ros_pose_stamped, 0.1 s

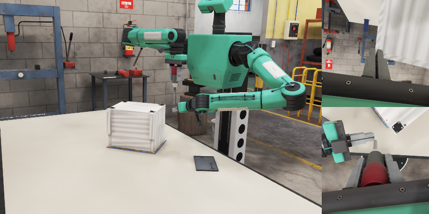R 433 79 349, 1 0 -100, 10 -100 0, 36. L 440 97 190, -1 -93 -36, 100 -3 5, 2. Base. Camera 1371 1210 559, -58 -78 -24, -80 60 2
right_pose: {position: {x: 0.4332, y: 0.0788, z: 0.3493}, orientation: {x: -0.999, y: -0.049, z: -0.004, w: 0.001}}
right_gripper: {position: 0.0360}
left_pose: {position: {x: 0.4405, y: 0.0965, z: 0.1900}, orientation: {x: 0.600, y: 0.565, z: -0.391, w: 0.409}}
left_gripper: {position: 0.0018}
base: {forward: 0.0000, left: 0.0000, turn_left: 0.000}

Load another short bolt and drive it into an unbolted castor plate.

right_pose: {position: {x: 0.4329, y: 0.0788, z: 0.3505}, orientation: {x: -0.999, y: -0.049, z: -0.004, w: 0.001}}
right_gripper: {position: 0.0267}
left_pose: {position: {x: 0.4380, y: 0.0910, z: 0.1974}, orientation: {x: 0.581, y: 0.575, z: -0.409, w: 0.407}}
left_gripper: {position: 0.0000}
